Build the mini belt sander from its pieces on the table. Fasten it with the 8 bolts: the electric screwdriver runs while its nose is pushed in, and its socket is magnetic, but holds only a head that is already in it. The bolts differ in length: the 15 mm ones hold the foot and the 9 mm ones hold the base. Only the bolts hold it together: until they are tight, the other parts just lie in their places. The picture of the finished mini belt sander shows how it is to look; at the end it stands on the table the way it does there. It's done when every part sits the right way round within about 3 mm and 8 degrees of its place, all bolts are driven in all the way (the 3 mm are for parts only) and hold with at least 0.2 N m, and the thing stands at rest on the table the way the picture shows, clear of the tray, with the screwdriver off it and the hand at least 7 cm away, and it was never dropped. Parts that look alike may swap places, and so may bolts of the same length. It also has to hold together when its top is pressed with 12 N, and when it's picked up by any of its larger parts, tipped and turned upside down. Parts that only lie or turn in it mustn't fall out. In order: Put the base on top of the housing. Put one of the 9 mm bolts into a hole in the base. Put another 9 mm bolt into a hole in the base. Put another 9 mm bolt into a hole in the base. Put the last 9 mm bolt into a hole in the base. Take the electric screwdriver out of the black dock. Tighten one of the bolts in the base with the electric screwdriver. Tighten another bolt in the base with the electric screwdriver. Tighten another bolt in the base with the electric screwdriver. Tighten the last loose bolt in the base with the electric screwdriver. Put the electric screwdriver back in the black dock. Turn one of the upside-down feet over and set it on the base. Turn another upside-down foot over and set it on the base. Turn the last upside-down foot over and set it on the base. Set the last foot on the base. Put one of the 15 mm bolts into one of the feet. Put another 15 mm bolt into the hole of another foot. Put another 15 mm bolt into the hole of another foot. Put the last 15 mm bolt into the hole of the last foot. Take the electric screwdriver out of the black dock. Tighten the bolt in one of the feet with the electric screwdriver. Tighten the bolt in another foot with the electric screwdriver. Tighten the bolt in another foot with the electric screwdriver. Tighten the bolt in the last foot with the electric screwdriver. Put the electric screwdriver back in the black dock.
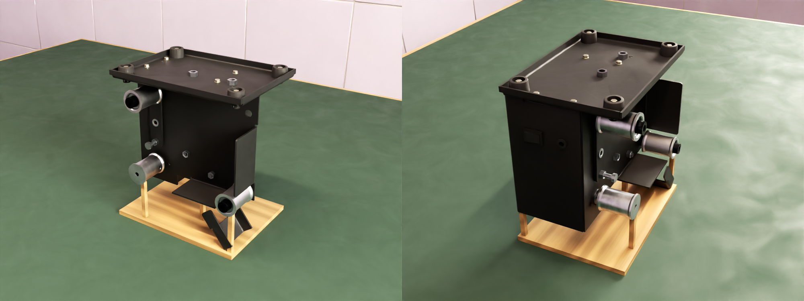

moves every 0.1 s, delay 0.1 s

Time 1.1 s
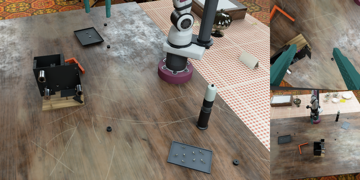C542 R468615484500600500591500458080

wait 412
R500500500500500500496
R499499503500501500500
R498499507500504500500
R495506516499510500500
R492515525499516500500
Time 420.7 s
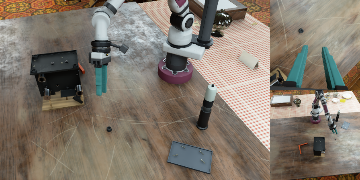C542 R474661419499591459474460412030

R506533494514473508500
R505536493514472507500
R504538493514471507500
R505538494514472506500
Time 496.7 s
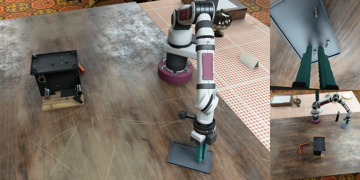C542 R562700380509599490575500566012

hold
R500502500500500500488
hold
hold
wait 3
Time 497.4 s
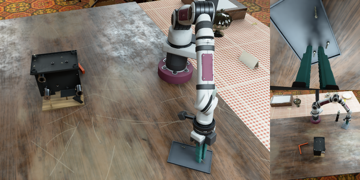C542 R562701380509599490575500566012

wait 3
R500500500
R500498500
R500494500
R500491500
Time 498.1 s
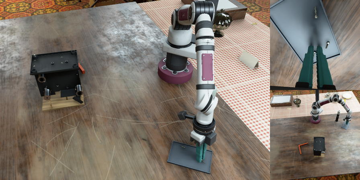C542 R562701380509599490575500566006

R500493500
R500497500
hold
hold
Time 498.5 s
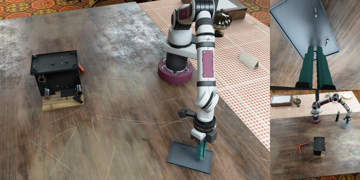C542 R562698380509599489575501566006

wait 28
R499495500
R496488501
R485483506498499502500
R473481512496498505500
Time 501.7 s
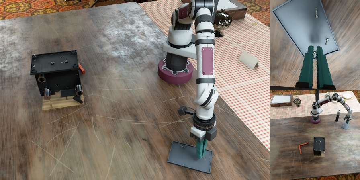C542 R561695381508599489575501566006

R464481516495498507500
R457482518495497508500
R453483519495497510500
R452485519496497512500
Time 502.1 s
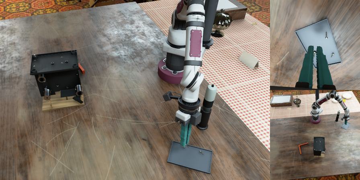C542 R545687388500598481571514569006

R452485520496497513500
R452484521496497514500
R453484520497497515500
R453485520499497516500
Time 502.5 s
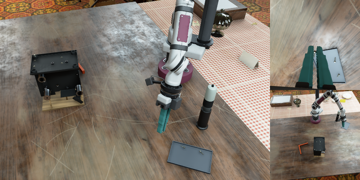C542 R524680397483595473564531570006

R453484520500498517500
R453483521500498518500
R452483520502498518500
R452483519504498518500
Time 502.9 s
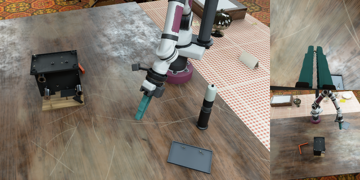C542 R505674406463588472552545573006

R451482518505499519500
R450482517506500519500
R450482517508500519500
R452483518509500519500
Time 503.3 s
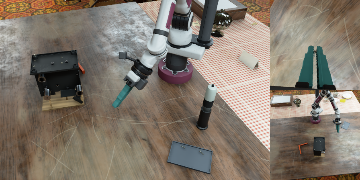C542 R484666413442579477538550577006

R454483519511501518500
R454483520512502517500
R453483519513502517500
R451483517514502516500
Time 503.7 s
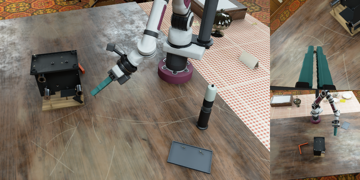C542 R464659422425565490528545585006

R450482517515503514500
R451482518515504513500
R453482520516504512500
R453482520516504512500
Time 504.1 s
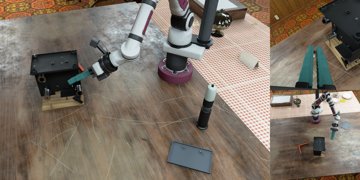C542 R443652430414551506525530592006

R453482519515504510500
R452482519515504509500
R453485518514504507500
R456489517513504506500
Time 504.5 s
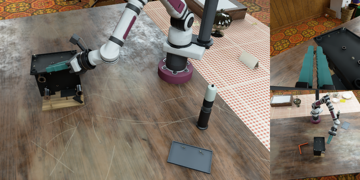C542 R423645439410537522528512595006

R464493514510503505500
R472498511507502504500
R483505507505502503500
R492510503
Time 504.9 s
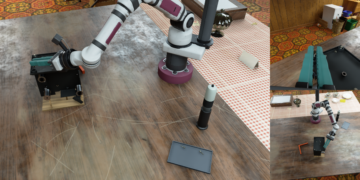C542 R409643444409529531532501595006

R498509500501500501500
hold
R500501500
hold
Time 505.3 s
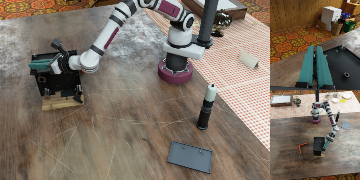C542 R408646445409527531533500595006

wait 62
R501501500
R501503500
R500504500
R500504499
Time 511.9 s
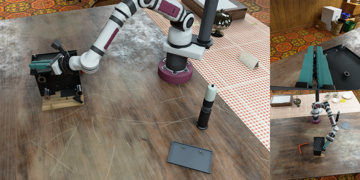C542 R408647445409527531533500595006

R500503499
R500502500
R500502500
R500502500
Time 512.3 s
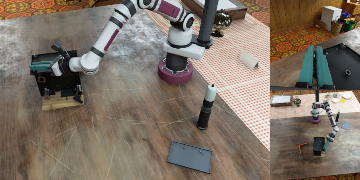C542 R408648445409527531533500595006

R500502500
R500503501
hold
hold
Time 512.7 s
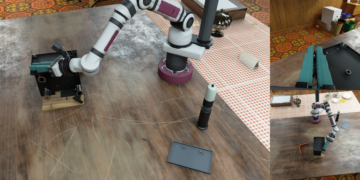C542 R408648445409527531532500595006

hold
hold
hold
hold
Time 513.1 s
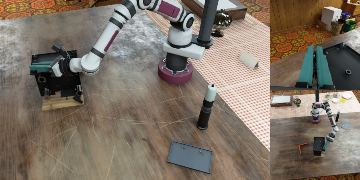C542 R408648445409527531532500595006

hold
hold
hold
hold
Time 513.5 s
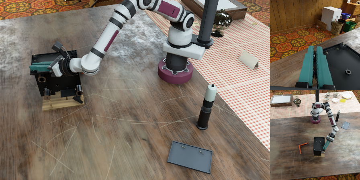C542 R408648445409527531532500595006

hold
hold
hold
hold
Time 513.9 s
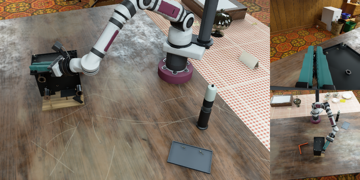C542 R408648445409527531532500595006

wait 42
R500502500
R500500501
hold
hold
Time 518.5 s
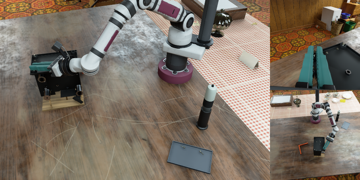C542 R408648445409527531533500595006

hold
hold
R500501500
R500502500
R500503499
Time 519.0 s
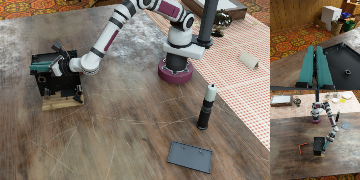C542 R408648445409527531532500595006

hold
R500500500
hold
hold
hold
